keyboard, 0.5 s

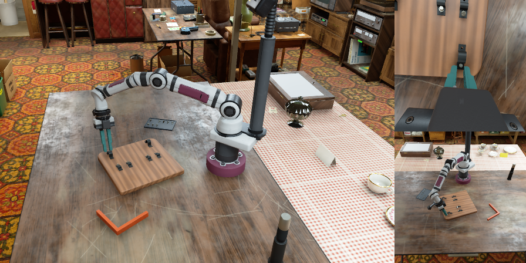R -366 890 1285, 10 96 -26, -86 -5 -51, 13. Camera 932, 2 52 85, 100 -3 0

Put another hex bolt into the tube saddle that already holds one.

> d4 r31 w59 i3 e6 j2
